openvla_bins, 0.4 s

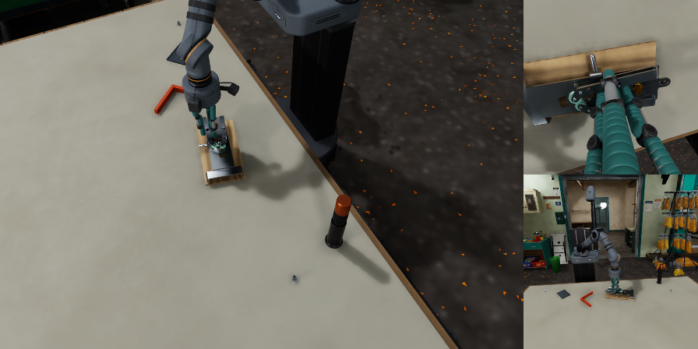R -161 -137 1289, 2 59 81, -72 -55 42, 23. Base. Camera 1025, -2 -59 -81

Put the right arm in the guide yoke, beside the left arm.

131 130 134 130 129 129 35 128 128 128
